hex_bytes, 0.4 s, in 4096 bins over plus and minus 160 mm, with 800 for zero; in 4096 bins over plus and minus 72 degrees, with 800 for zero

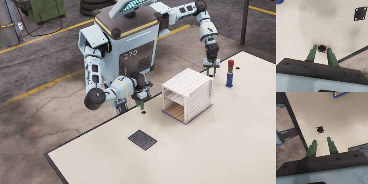R -104 1207 1567, 0 100 0, 61 0 -79, 34. L 407 1260 1945, 0 100 1, -97 -1 24, 34. Base. Camera 1272, -6 57 82, 100 10 0

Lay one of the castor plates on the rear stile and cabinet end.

800800800800800800B07800800800805800800C0D800800800
